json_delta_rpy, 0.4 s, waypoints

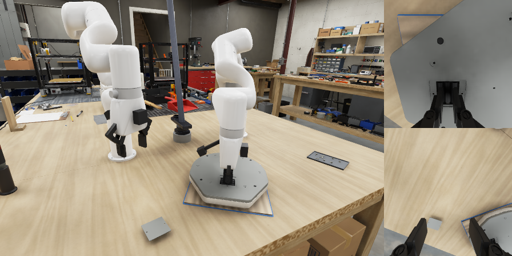R 391 -330 191, 0 0 -100, -50 87 0, 72. L 489 -40 68, 0 0 -100, -80 59 0, 17. Camera 978 -419 456, -84 41 -34, 43 90 2

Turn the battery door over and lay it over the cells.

{"right": {"position": {"x": 17.5, "y": 1.4, "z": -12.4}, "rotation": {"roll": 0.0, "pitch": 0.0, "yaw": 7.5}}, "left": {"position": {"x": -1.6, "y": 6.3, "z": 23.5}}}
